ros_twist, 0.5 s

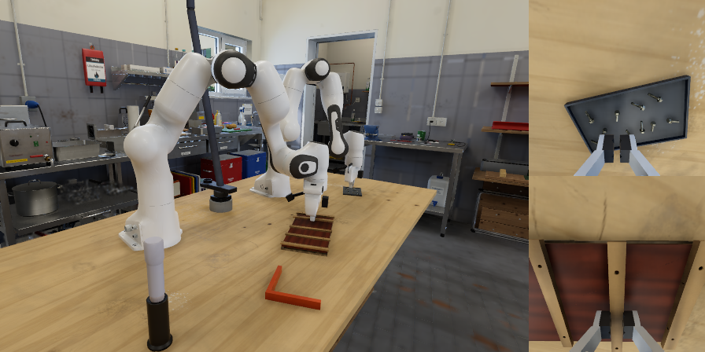R 406 83 41, 0 0 -100, -35 94 0, 12. L 349 632 43, 0 0 -100, -13 99 0, 6. Camera 904 -931 464, -57 79 -23, 81 59 2

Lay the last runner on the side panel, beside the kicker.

right_twist: {linear: {x: -0.001, y: 0.000, z: -0.008}, angular: {x: 0.00, y: 0.00, z: 0.00}}
right_gripper: {position: 0.002}
left_twist: {linear: {x: 0.000, y: 0.000, z: 0.000}, angular: {x: 0.00, y: 0.00, z: 0.00}}
left_gripper: {position: 0.008}
